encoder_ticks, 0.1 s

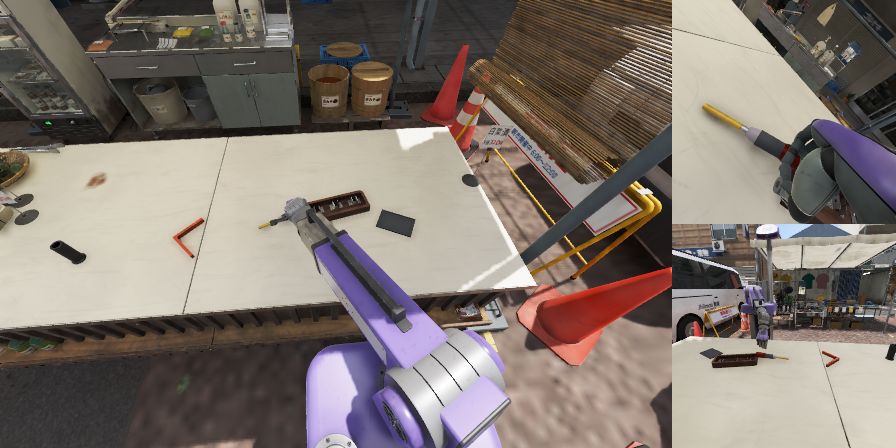R joints -26 73 99 -19 -36 24, 670 269 822, 6 -4 -100, 98 21 5, 0, tips 18 43 103, 20 54 102, 7 33 74, -8 29 67, -17 31 60. Torso joints 683. Base. Head -5 54. Camera 29 166 1653, 58 -5 -81, -9 -100 0
1757,2883,99,1829,1640,2324,0,18,43,103,20,54,102,7,33,74,-8,29,67,-17,31,60,683,0,0,2048,1991,2662

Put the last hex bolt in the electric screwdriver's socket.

1695,2883,124,1760,1624,2430,0,18,45,102,20,52,101,7,33,74,-9,29,66,-17,31,61,683,0,0,2048,1990,2662
